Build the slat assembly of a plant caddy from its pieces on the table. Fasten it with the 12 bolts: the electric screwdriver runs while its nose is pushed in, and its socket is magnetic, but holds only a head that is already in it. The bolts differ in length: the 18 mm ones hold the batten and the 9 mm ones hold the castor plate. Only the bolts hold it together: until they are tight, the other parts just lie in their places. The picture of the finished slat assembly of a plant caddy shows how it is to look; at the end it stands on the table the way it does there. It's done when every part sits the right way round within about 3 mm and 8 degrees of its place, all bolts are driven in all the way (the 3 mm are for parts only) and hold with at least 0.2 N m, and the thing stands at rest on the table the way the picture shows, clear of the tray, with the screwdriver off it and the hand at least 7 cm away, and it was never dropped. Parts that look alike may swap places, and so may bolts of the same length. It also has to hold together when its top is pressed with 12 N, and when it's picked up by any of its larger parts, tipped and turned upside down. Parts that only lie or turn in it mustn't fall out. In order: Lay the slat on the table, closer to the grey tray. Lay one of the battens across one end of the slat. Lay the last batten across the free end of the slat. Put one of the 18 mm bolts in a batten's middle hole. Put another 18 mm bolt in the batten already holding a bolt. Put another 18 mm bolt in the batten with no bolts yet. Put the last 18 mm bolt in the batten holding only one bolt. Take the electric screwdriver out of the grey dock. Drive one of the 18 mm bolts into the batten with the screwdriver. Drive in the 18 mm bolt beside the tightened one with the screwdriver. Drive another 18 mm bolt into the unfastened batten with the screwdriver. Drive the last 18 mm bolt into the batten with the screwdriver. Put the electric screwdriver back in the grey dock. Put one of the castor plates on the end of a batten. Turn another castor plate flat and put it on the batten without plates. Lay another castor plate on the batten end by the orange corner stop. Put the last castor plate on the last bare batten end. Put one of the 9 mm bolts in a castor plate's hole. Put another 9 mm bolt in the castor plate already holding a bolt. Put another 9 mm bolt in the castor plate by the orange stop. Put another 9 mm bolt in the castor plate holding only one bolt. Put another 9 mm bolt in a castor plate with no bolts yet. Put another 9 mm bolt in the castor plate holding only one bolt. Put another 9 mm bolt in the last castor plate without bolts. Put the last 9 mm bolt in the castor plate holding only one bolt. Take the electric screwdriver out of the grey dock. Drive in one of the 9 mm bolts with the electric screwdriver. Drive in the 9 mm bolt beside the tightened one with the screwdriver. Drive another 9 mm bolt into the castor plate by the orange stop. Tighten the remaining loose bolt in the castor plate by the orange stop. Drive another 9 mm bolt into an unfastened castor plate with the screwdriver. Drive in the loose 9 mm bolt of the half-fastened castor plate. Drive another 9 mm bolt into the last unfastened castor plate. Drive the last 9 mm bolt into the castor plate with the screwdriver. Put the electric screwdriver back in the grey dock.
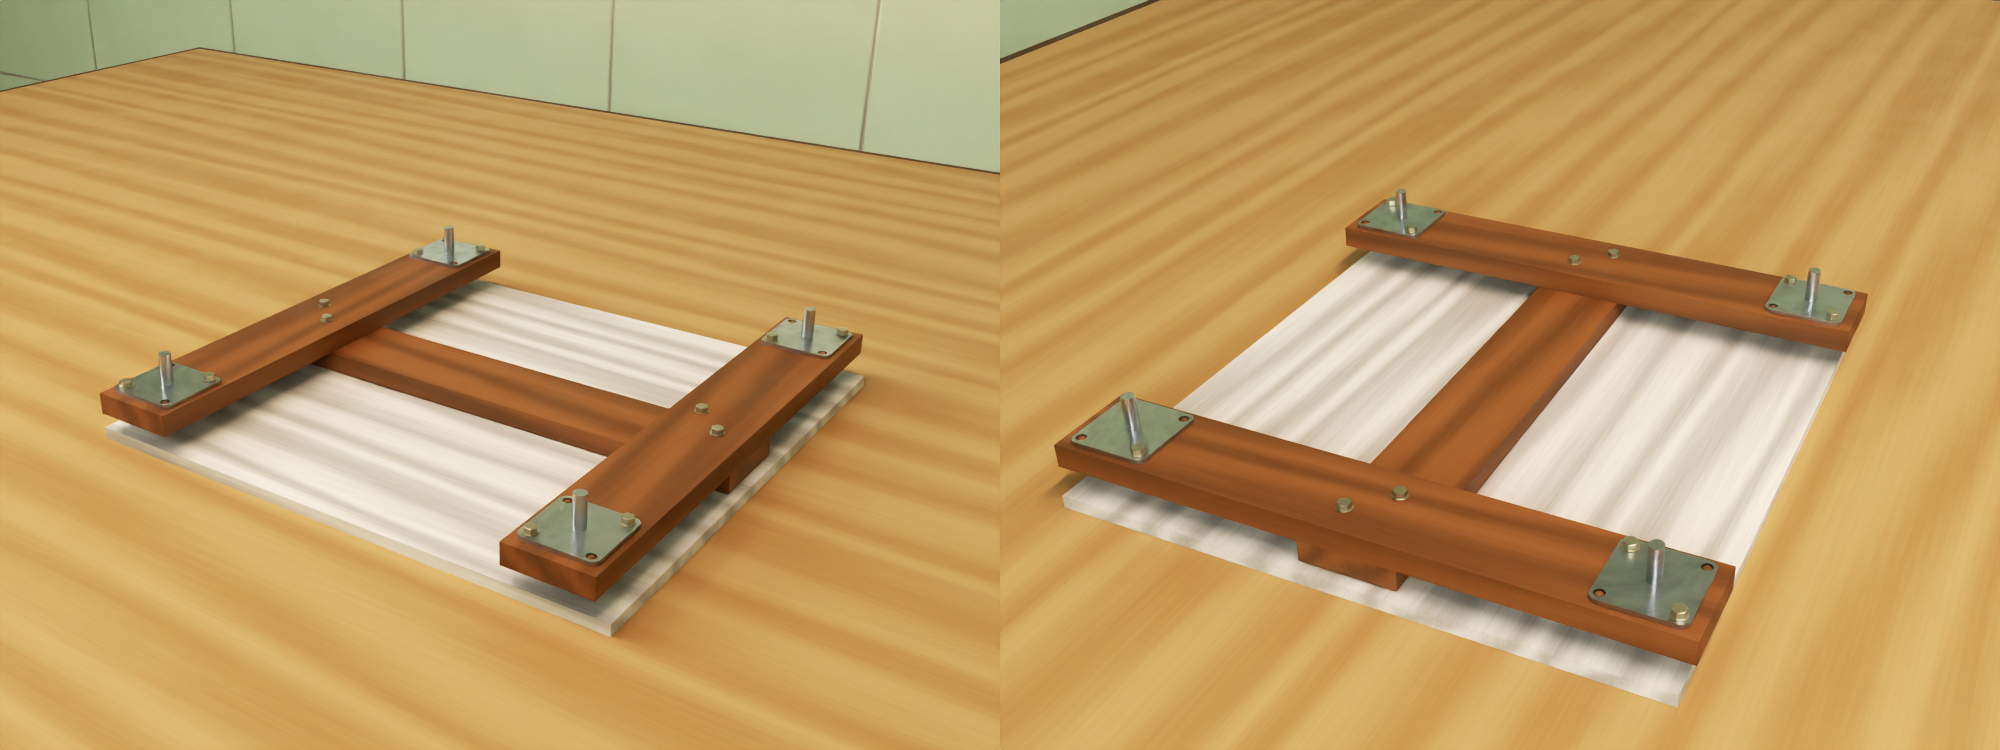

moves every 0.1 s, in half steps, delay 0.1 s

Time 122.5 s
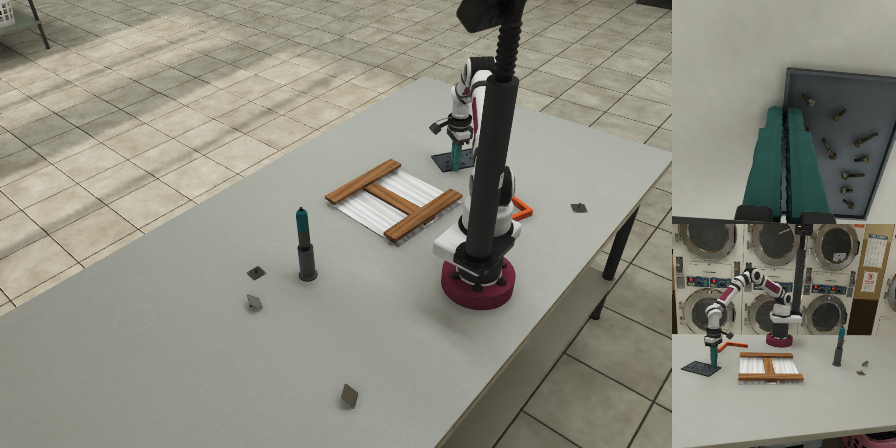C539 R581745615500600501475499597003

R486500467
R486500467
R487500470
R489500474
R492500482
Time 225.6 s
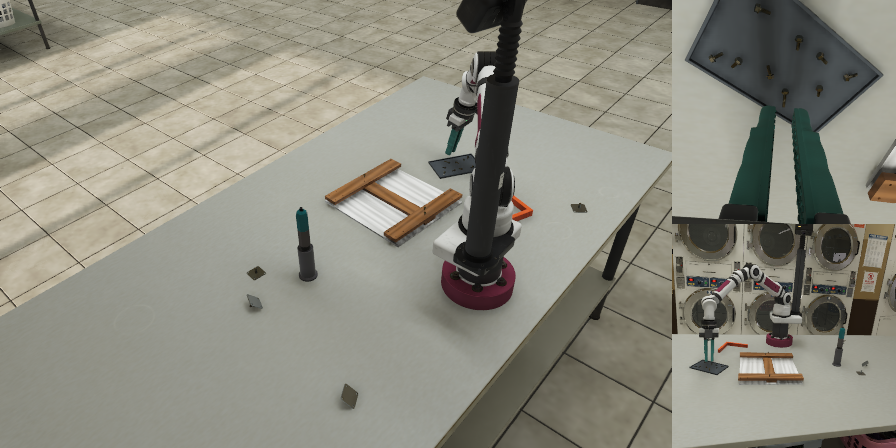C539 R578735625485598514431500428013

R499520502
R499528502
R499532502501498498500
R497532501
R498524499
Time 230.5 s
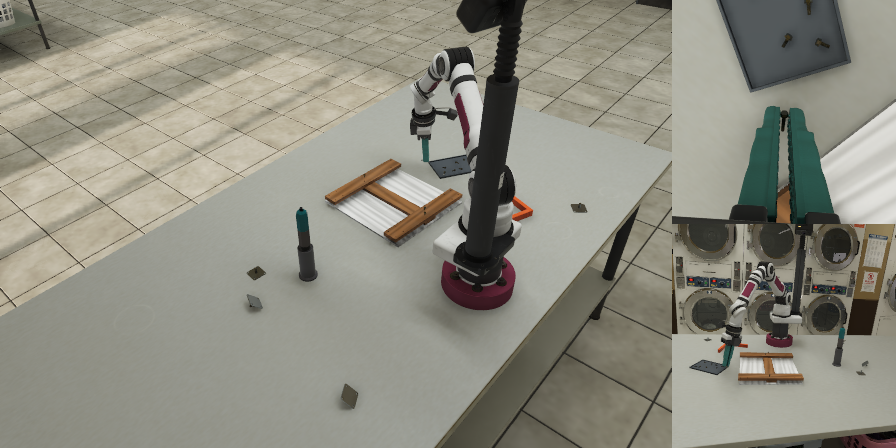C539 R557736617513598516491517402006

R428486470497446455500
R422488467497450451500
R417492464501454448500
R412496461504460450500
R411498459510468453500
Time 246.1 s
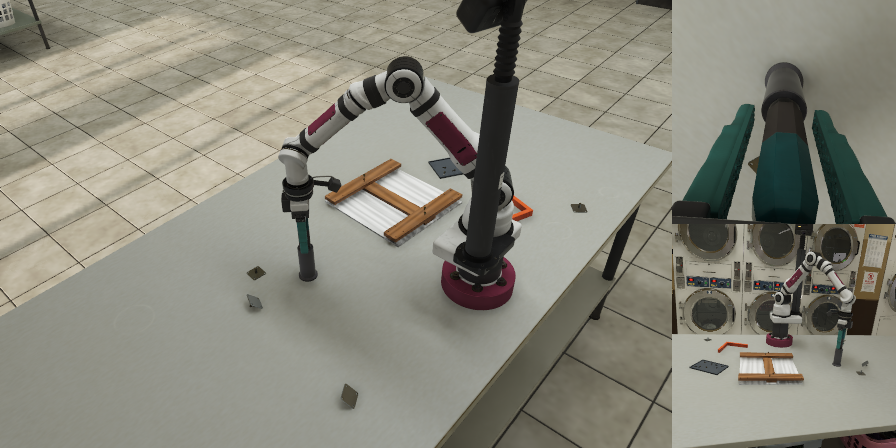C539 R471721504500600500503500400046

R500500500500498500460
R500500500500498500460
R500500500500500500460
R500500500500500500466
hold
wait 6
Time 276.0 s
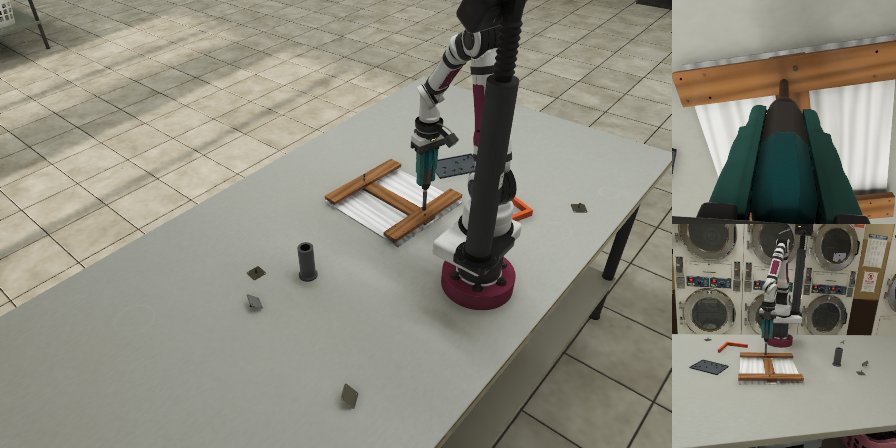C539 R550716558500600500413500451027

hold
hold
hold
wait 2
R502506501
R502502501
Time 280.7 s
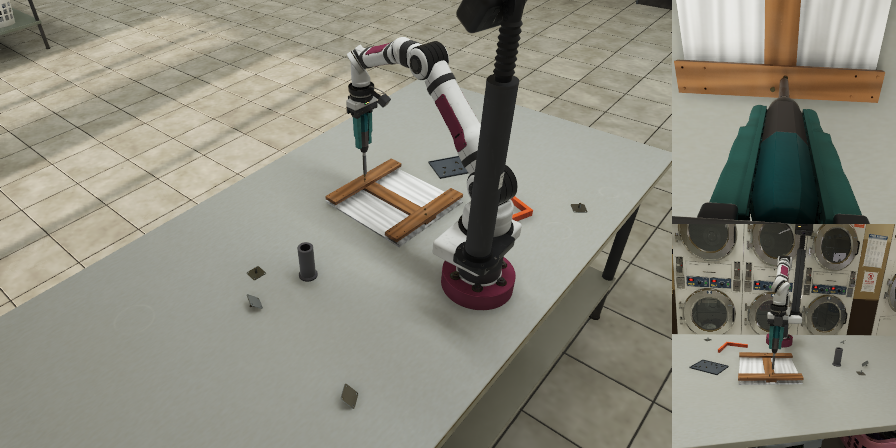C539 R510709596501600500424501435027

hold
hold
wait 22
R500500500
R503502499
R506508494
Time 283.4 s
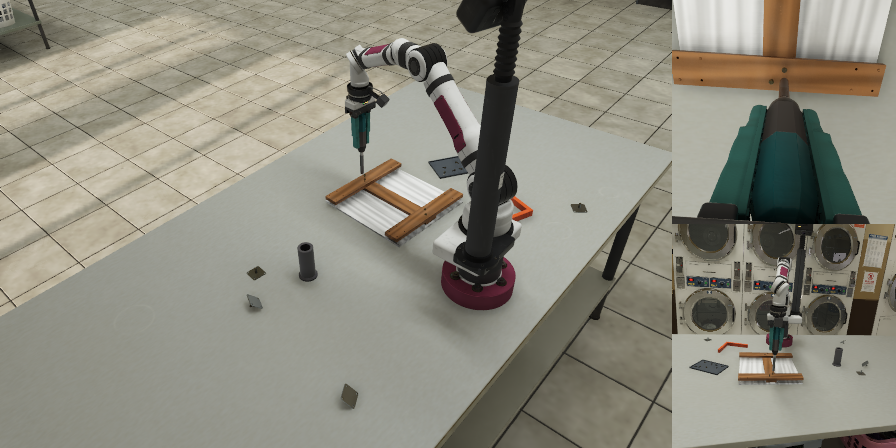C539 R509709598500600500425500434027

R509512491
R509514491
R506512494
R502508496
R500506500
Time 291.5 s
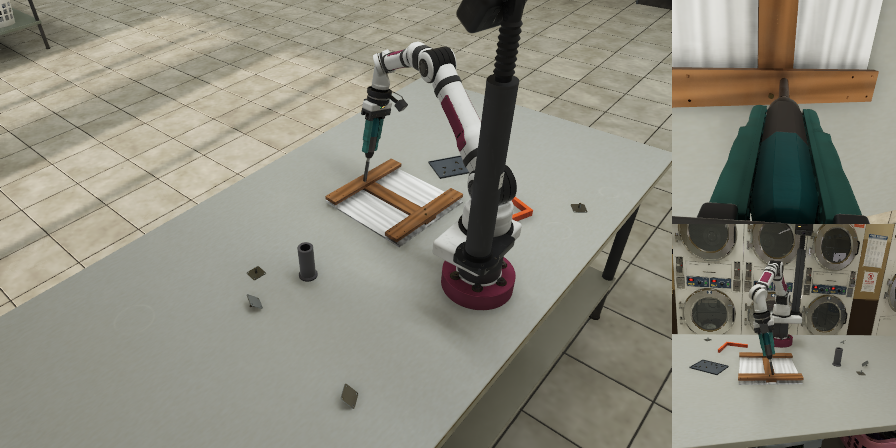C539 R515716600481597484427476436027

R510504507489500512500
R509504509489500512500
R509504509492502511500
R507504508493502510500
R505502507496500507500
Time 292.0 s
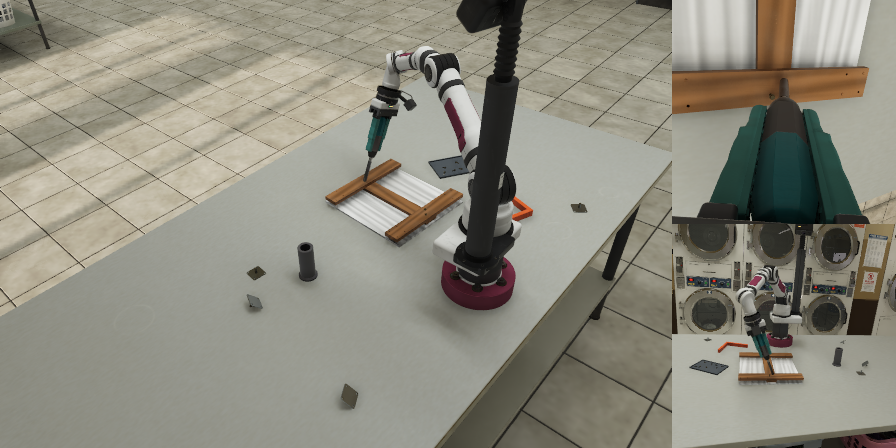C539 R517716602471592475430462439027

R504500505498500504500
R503498504
R501496503
R499492502
R500490500
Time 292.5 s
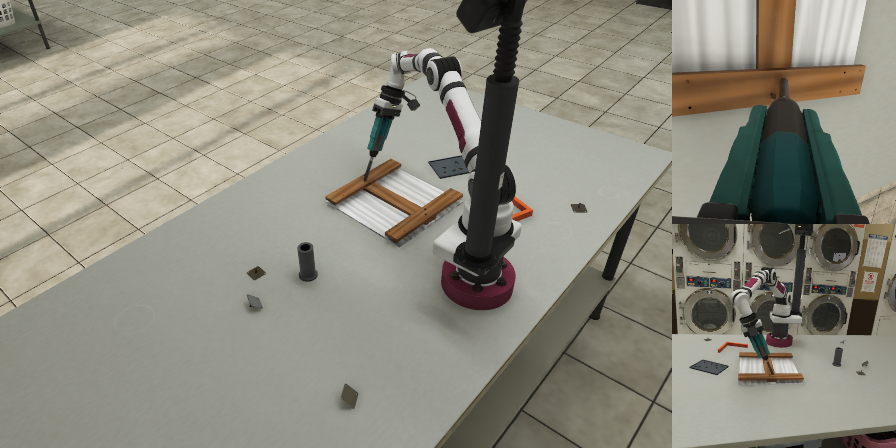C539 R518717603468591473431458441027

R500488500
R500488500
R496484500502500496500
R491478500507500490500
R483478502514502483500
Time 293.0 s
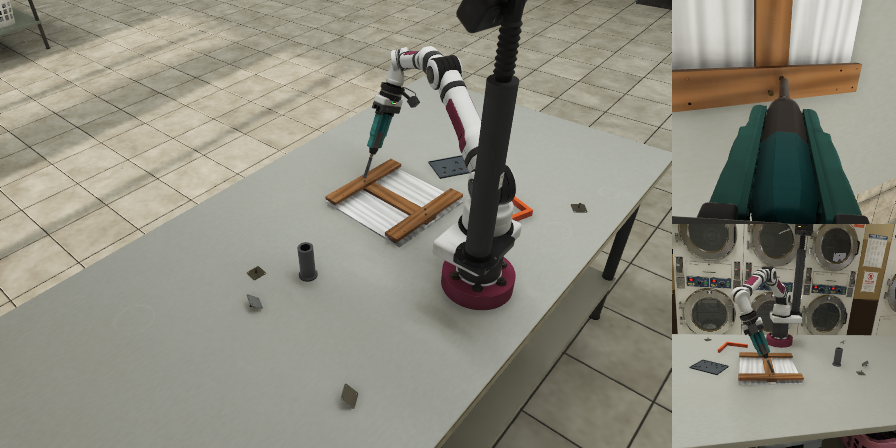C539 R518714603469591473431459440027

R478482504519502474500
R471486503523502469500
R471486503527502471500
R475490500524502477500
R481496501519500481500
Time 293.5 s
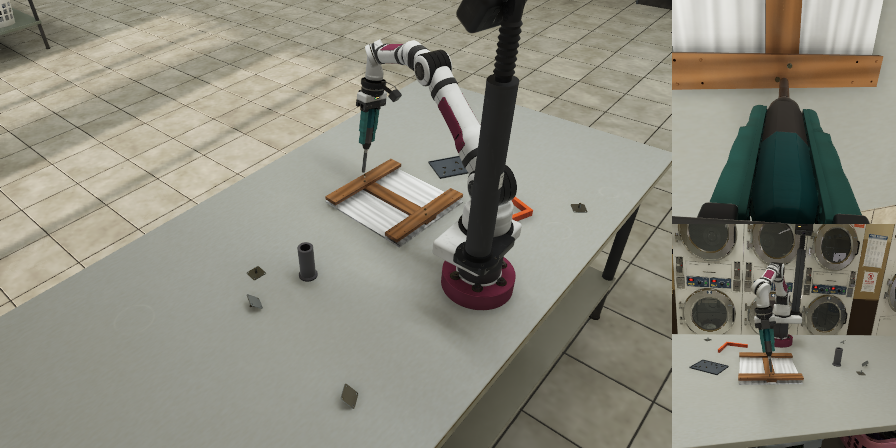C539 R512710603490599490424486437027

R488500501511500488500
R496498500506500494500
hold
hold
hold
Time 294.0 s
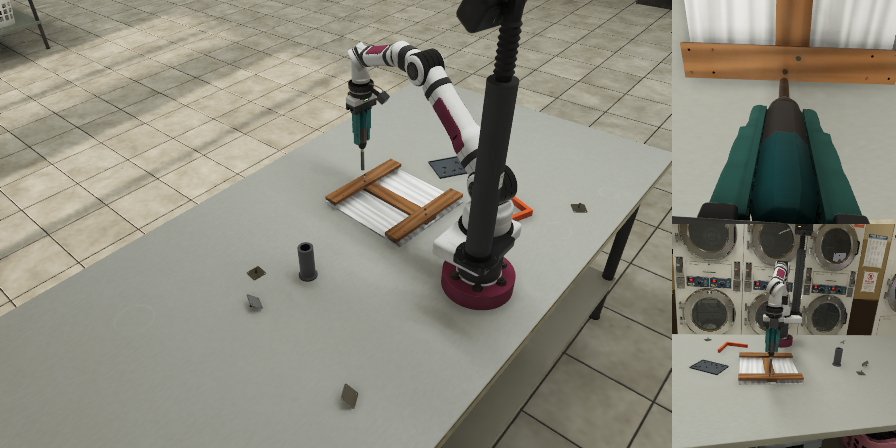C539 R509710603500600500423500436027

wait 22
R500500500
R501502498
R504506493
R507512490
R507514490
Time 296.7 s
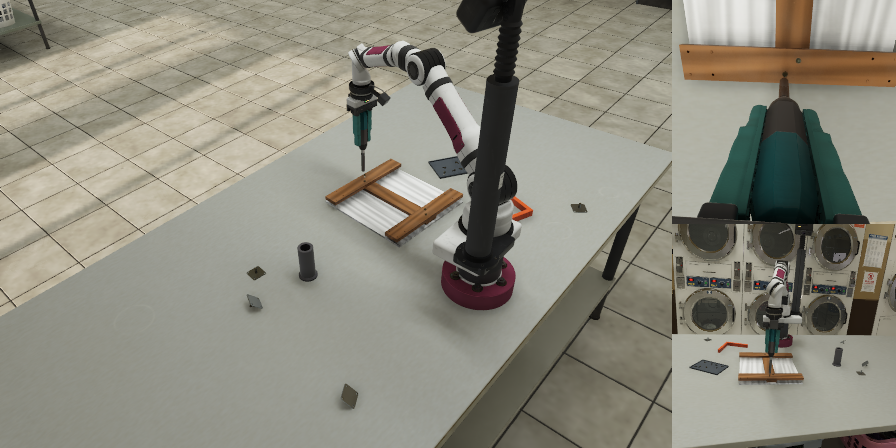C539 R510711602499600500423500436027

R506512494
R502508496
R500506500
R500506500
R500508500
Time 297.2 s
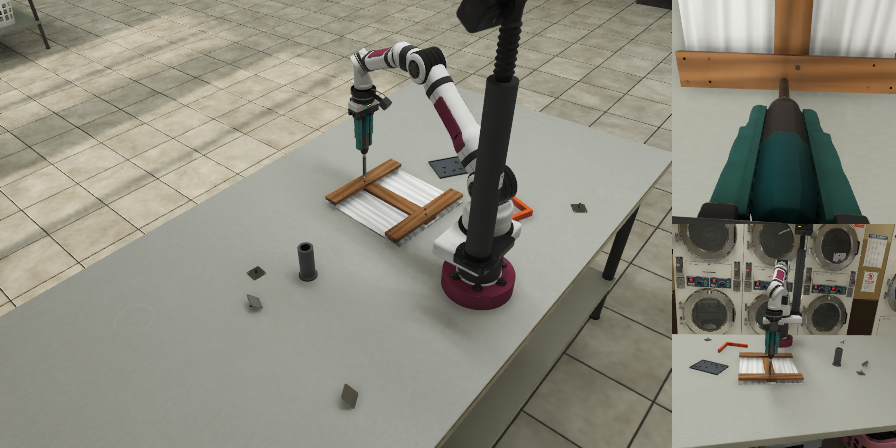C539 R511713601499600500423499436027

R500508500
R500508500
R500510500
R500512500
hold
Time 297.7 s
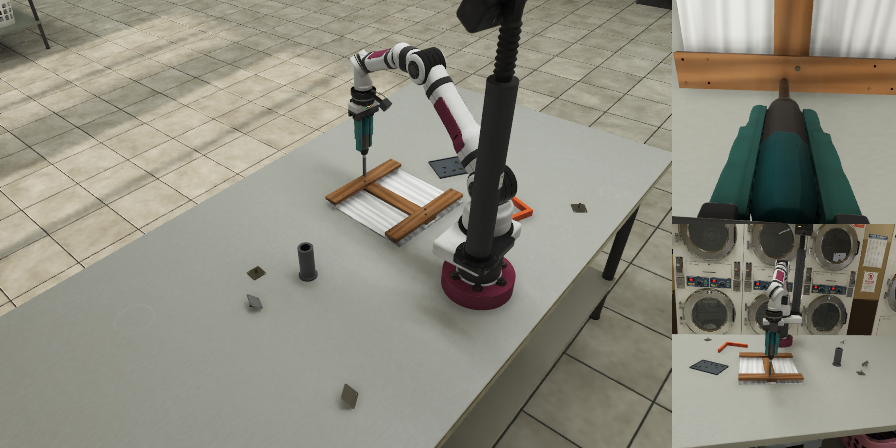C539 R511714601499600500423499436027

R500510500
R500510500
hold
hold
hold
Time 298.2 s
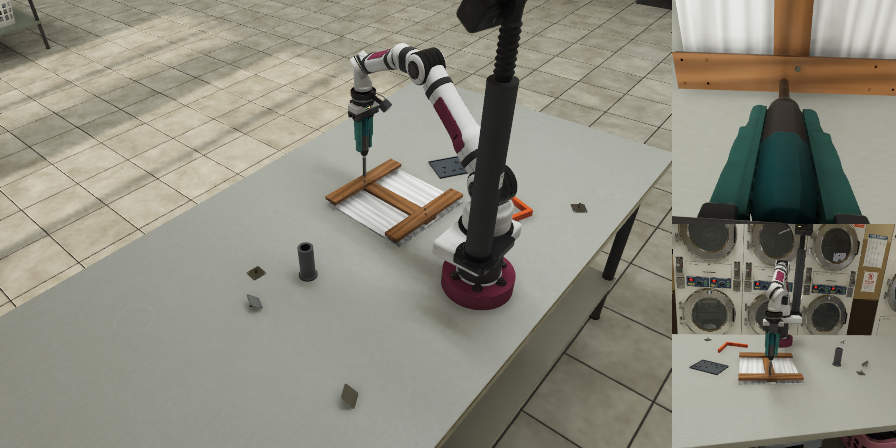C539 R511715601499600500423500436027

hold
R500508500
hold
hold
R500508500
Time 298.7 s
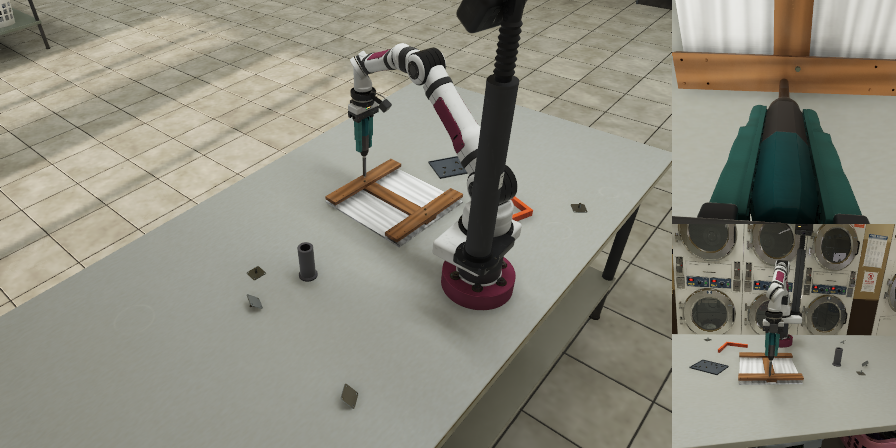C539 R510715601499600500423500436027

hold
R500508500
hold
hold
R500508500
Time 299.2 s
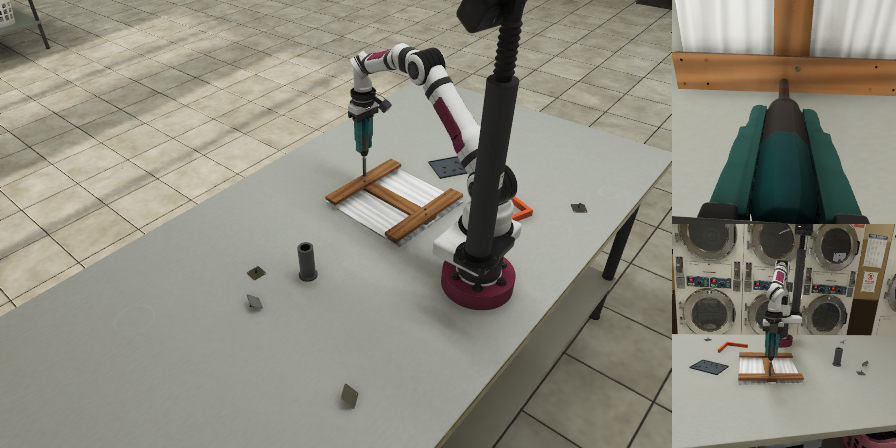C539 R510715601500600500423500436027

hold
R500508500
R500508500
hold
hold
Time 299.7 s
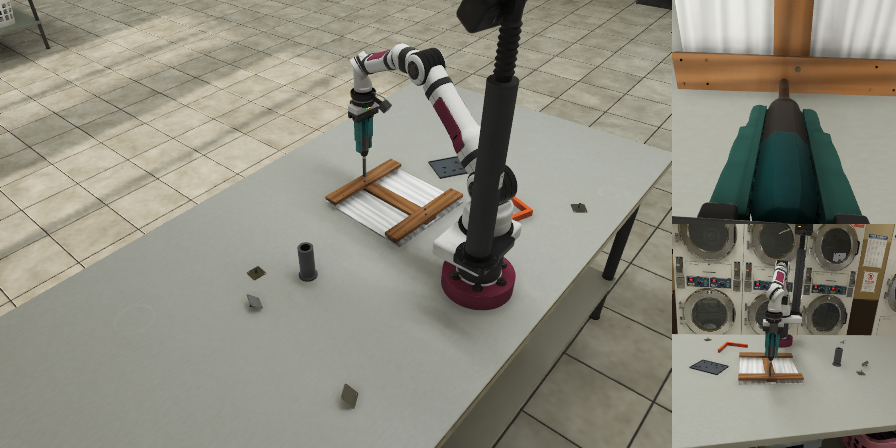C539 R510715601500600500423500436027

hold
R500508500
hold
hold
R500508500
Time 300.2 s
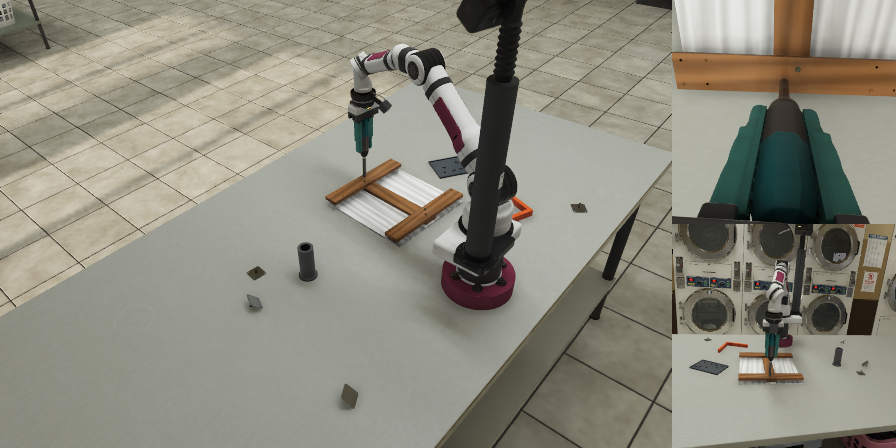C539 R510715601500600500423500436027

hold
R500508500
R500508500
hold
R500508500
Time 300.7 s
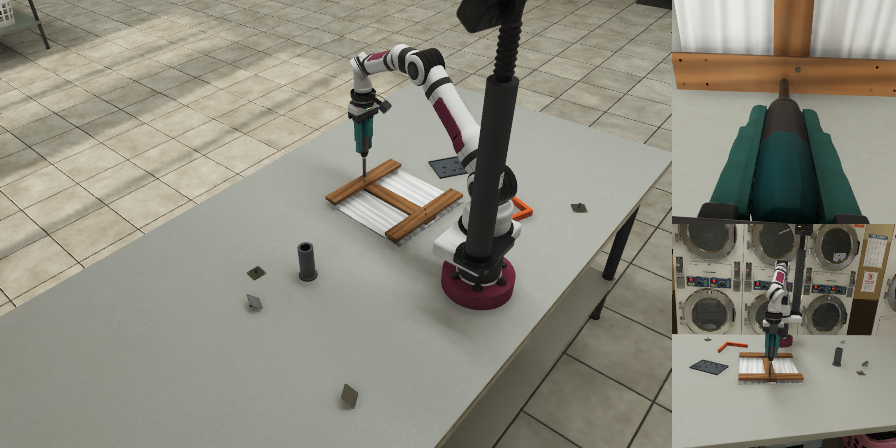C539 R510715601500600500423500436027

hold
R500508500
hold
hold
R500508500
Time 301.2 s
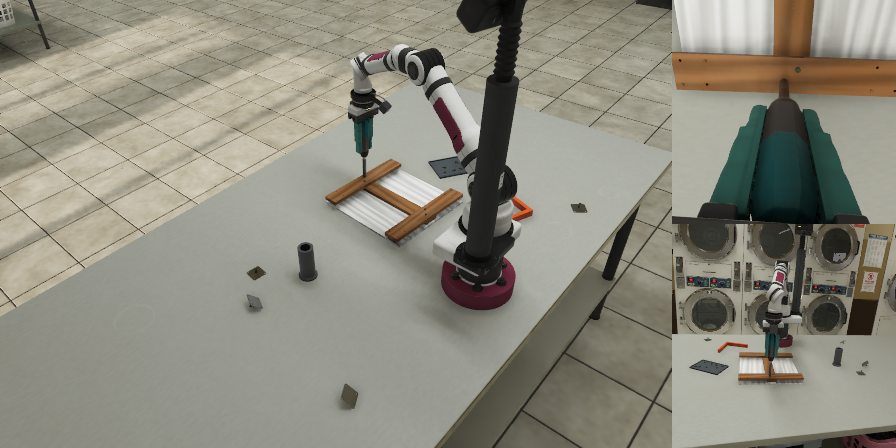C539 R510716601500600500423500436027

hold
hold
R500508500
hold
R500510500
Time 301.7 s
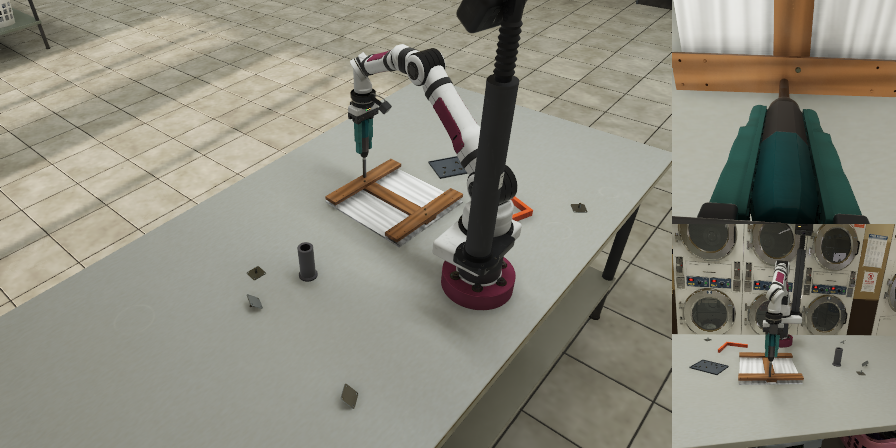C539 R510716601500600500423500436027

hold
hold
hold
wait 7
R500504500
R500500500
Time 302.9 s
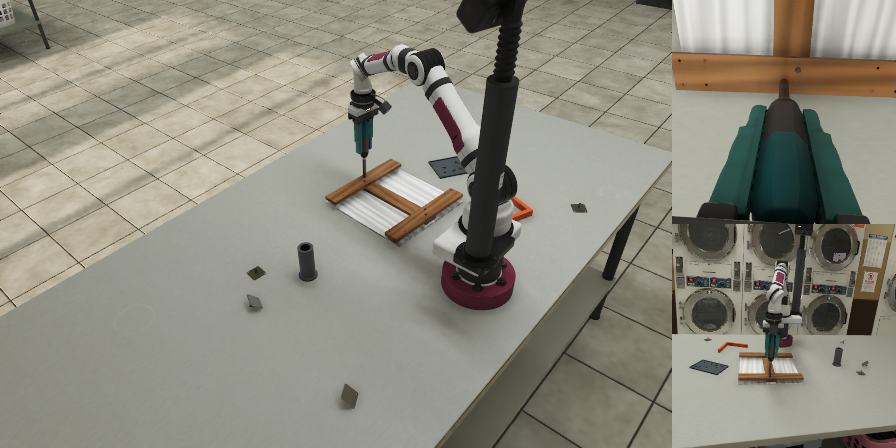C539 R510716601500600500423500436027

R500498500504500497500
R496498498505500496500
R496500495507500492500
R492502493507500490500
R493502492510500490500
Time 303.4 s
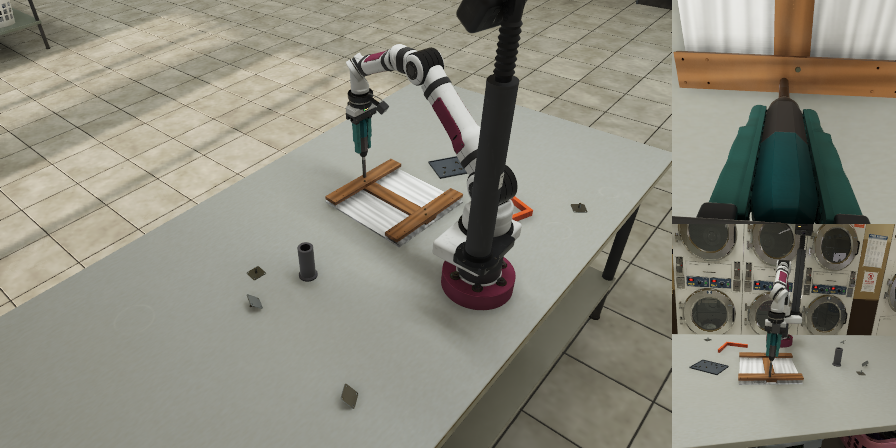C539 R510715600503600503423505436027

R491504491511500488500
R490504493510500485500
R489504492510500485500
R490504490509500487500
R490504490511500488500
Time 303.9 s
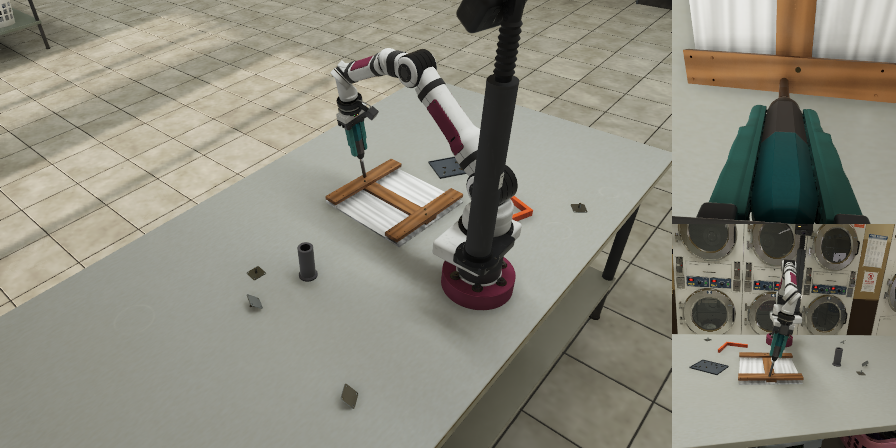C539 R507715598515598513425520437027

R489504492509500487500
R489504492509500487500
R490504490509500487500
R490506490510500490500
R490504493507500490500
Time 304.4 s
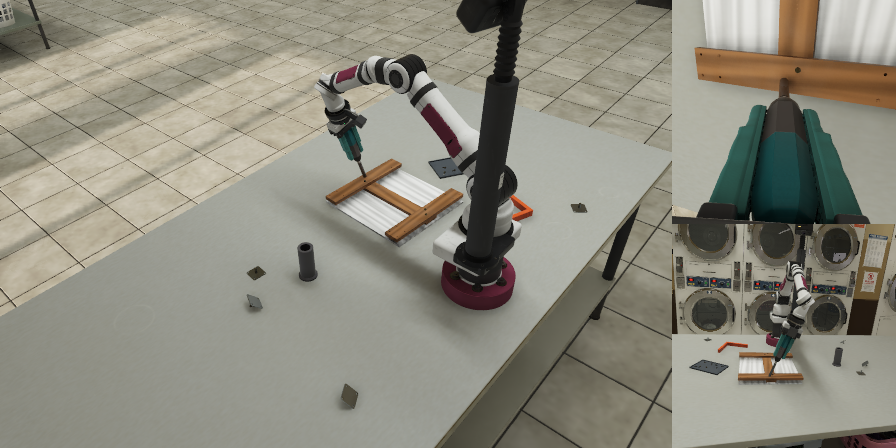C539 R504716596527594523428535440027

R490504493507500492500
R494502494505500496500
R495500497502500496500
R498498499
R498496499
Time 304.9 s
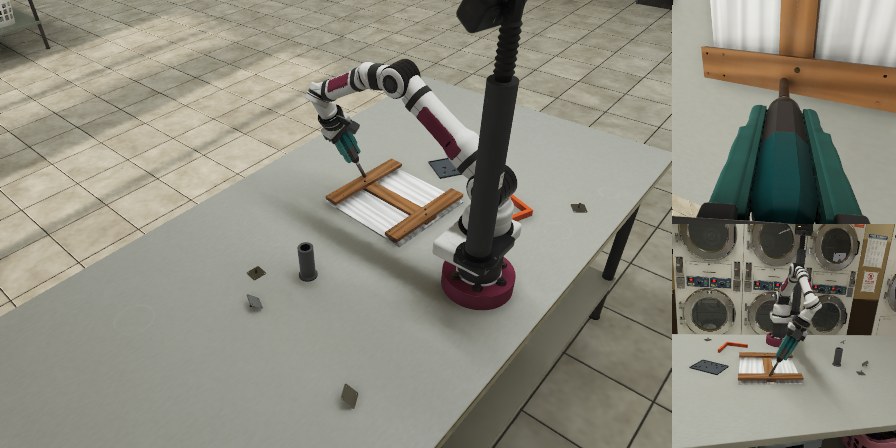C539 R503717595533590527430543442027

R500492500
R500490500
R500488500
R497484494500498500500
R488478480499494502500
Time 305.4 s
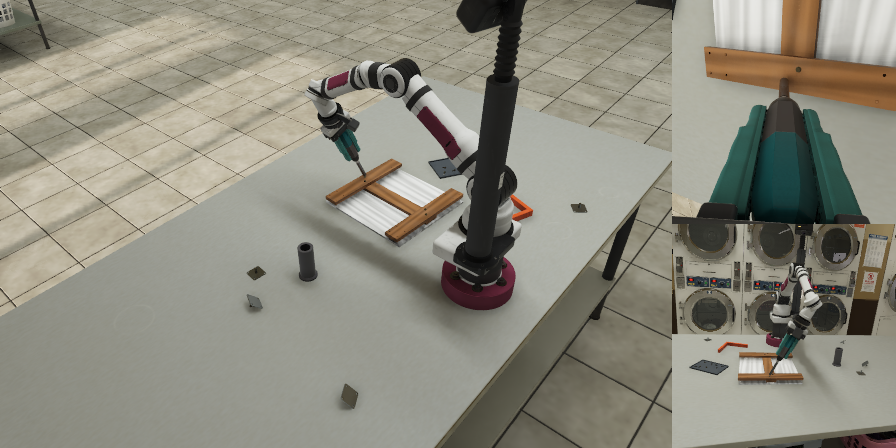C539 R503715595533591527430542442027

R478474461495488504500
R466468436493480505500
R456462417490474506500
R452460404487472507500
R456462396487472507500
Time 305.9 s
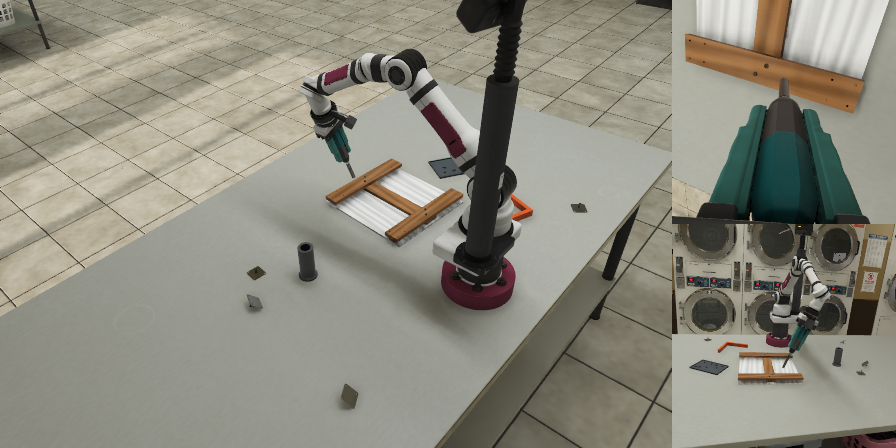C539 R495707580524593527439537430027

R459464396487472507500
R461466395485472508500
R462470393485470508500
R463476391485470508500
R462478390485470506500
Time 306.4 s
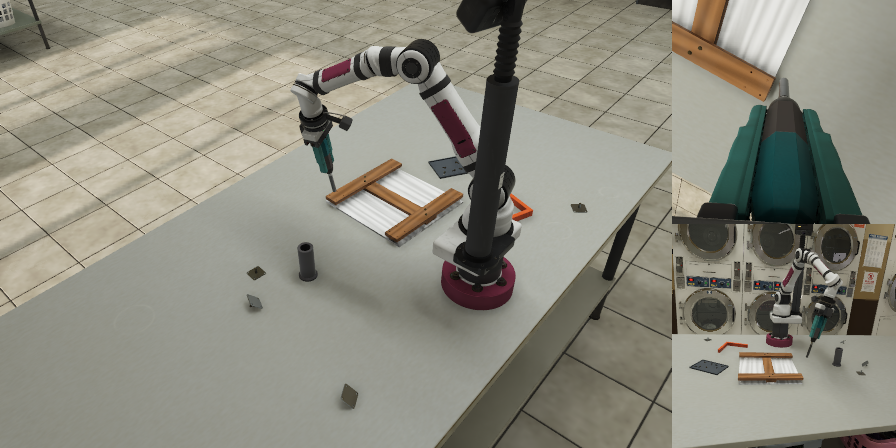C539 R484699553511597522458525413027

R463482391484470505500
R466486391484468505500
R470490388481468506500
R471494386482468504500
R473500390482468504500
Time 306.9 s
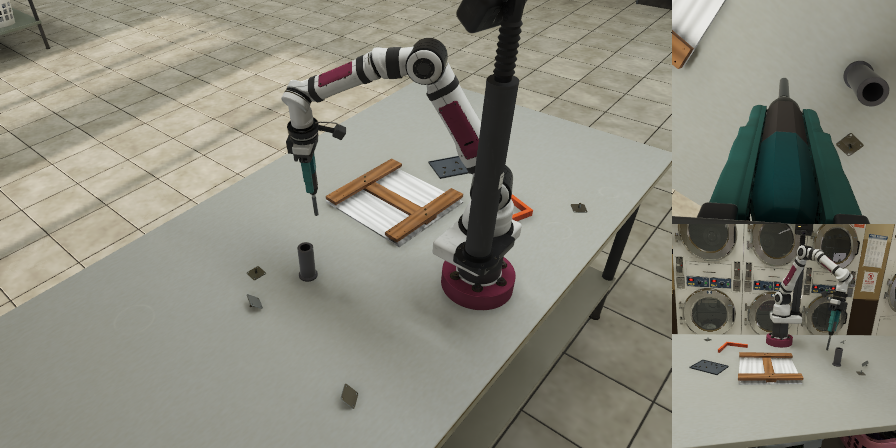C539 R476695525502599511483511402027

R476500401483470502500
R481498417486476501500
R488496446490484501500
R493498471495492502500
R497498489497496501500
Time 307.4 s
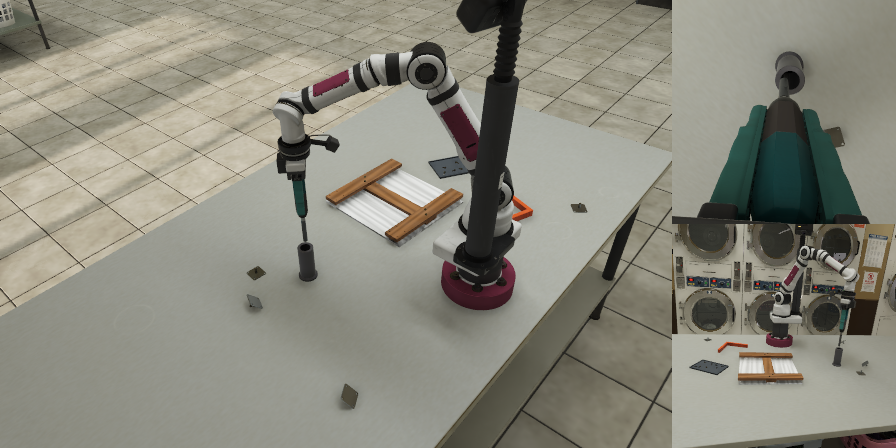C539 R471695505500600501503501400027

hold
hold
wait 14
R500502500
R500504500
R502512501
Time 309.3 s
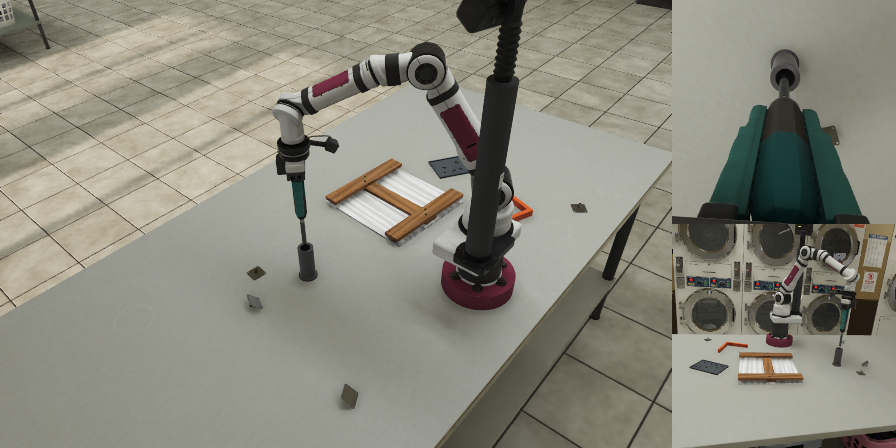C539 R471696504499600500504500400027

R503520499
R503534499
R501550498
R501562498
R498570499
